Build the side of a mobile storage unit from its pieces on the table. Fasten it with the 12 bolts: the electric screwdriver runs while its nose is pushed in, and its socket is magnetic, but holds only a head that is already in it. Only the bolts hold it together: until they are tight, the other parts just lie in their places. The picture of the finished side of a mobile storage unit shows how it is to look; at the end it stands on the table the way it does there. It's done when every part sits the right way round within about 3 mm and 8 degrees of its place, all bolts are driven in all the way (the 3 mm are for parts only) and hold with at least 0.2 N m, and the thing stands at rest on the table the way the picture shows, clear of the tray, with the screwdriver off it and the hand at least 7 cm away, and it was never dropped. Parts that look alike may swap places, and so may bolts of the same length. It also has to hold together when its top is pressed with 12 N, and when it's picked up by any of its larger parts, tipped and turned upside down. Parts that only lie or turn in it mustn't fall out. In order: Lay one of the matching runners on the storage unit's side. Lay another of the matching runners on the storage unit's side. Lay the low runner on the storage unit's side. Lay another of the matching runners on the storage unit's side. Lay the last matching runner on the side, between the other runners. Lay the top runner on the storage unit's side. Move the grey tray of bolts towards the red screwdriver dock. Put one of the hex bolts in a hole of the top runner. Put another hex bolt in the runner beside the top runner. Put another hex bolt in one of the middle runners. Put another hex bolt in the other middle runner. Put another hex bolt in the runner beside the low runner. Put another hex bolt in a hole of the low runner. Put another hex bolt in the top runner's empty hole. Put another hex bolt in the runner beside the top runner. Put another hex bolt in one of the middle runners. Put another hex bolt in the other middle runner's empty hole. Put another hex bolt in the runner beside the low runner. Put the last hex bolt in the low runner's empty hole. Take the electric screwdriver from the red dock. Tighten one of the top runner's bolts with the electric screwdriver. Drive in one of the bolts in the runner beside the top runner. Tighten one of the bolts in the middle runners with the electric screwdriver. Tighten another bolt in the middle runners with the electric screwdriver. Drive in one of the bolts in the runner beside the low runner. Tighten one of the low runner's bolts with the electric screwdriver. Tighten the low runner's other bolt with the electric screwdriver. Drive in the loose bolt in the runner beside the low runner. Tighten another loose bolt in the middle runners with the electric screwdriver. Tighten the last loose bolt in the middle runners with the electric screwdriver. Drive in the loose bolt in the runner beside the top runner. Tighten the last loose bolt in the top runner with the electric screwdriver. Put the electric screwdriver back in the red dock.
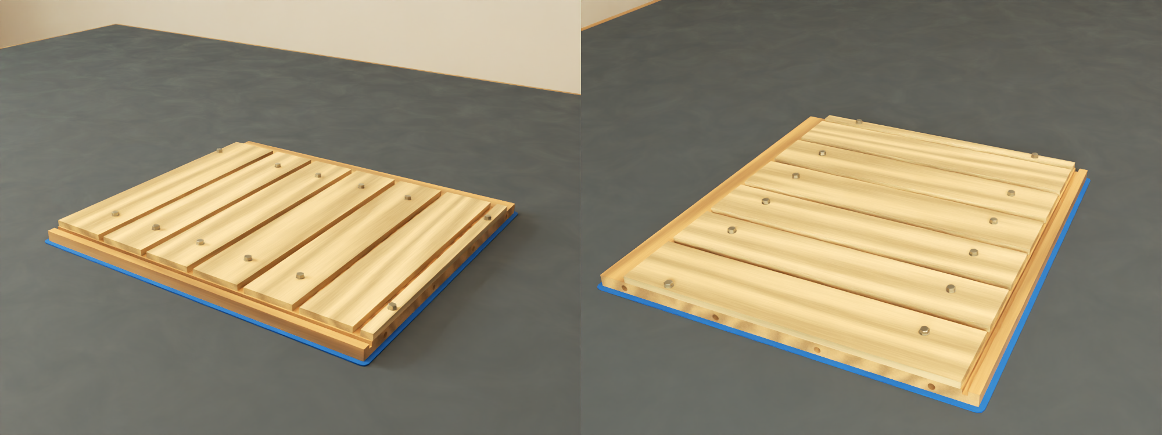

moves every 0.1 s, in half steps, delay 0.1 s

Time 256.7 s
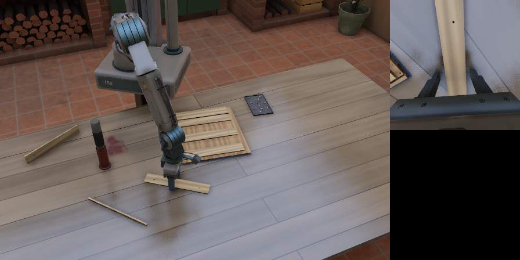C541 R479771485501600500476500403063e450637522

hold
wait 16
R500500500500500500470
hold
hold
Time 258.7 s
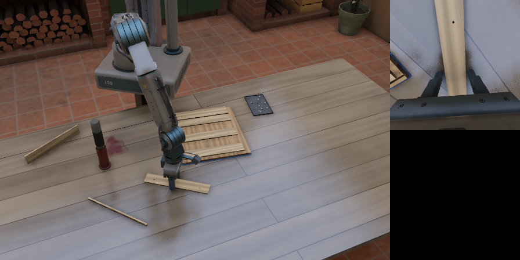C541 R479771485501600500476500403042e450637522

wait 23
R497496500
R499488502
R500474503
R506460512500498500500
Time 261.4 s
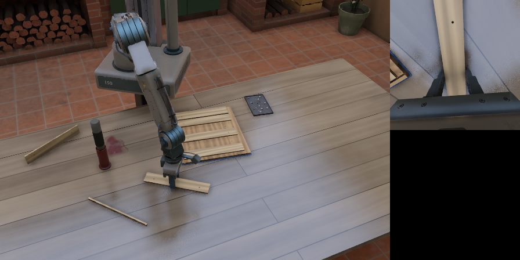C541 R479769485501600500476500403042e449635522

R514444525500494500500
R526438540500490500500
R539440556500486500500
R547452569500482500500
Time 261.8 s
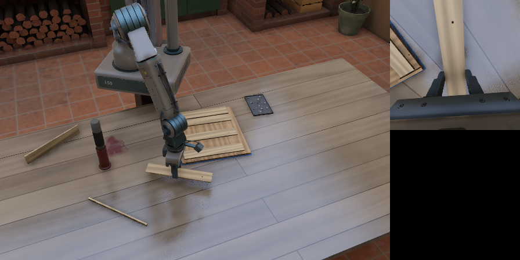C541 R483757492501600499481500402042e451623529

R552466580502478501500
R555482585502478501500
R558494589500478500500
R561504591500478500500
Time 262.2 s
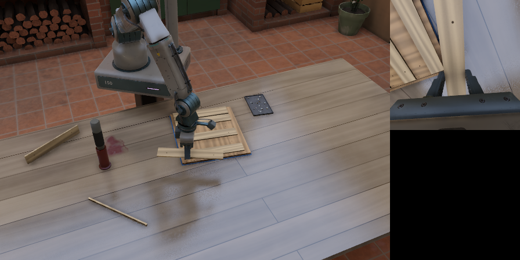C541 R495751509501600500497500400042e461616538

R562516590500478500500
R559530583500480500500
R551540574502482501500
R540546562503484500500
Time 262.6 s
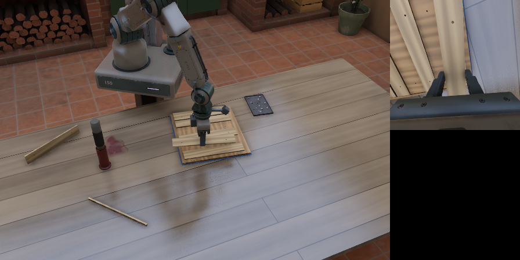C541 R508756528500600500513500401042e475618545

R526546540501488498500
R514540522
R506528509500498500500
R500516503
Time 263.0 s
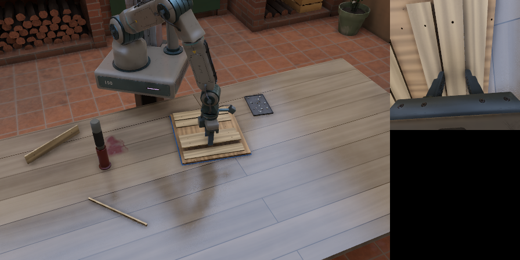C541 R513765536501600501520501402042e484625546

R500508500
hold
hold
hold
